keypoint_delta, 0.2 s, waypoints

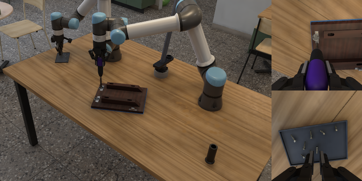R -520 1054 1918, 0 100 0, -6 0 -100, 11. L -178 885 1499, -1 100 -1, 99 0 -17, 32. Camera 1866, 2 59 81, 100 -4 0

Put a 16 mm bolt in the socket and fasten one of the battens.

R500500500 L501506501490500501510500498
